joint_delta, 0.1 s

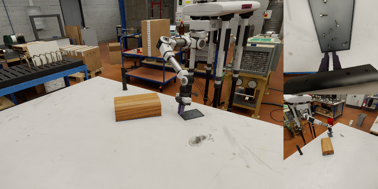R joints 5 99 -121 95 -95 60 -79, 700 299 28, 19 -3 -98, 16 99 0, 12. Torso joints 671. Base. Camera 1449 1051 661, -47 -77 -42, -84 54 -5

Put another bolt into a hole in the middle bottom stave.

R501500500501500499496499
